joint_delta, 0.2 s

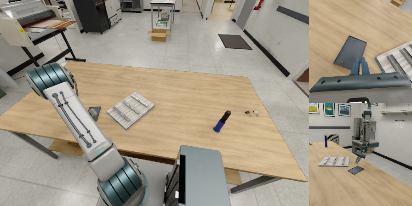R joints 37 49 2 115 50 -34 138, 477 -409 64, 23 -67 -70, -78 -56 28, 6. Torso joints 532. Base. Head -80 47. Camera -63 71 783, 12 -67 -73, -98 -17 0

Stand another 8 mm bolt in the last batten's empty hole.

R502520525504556390629494 B500500500
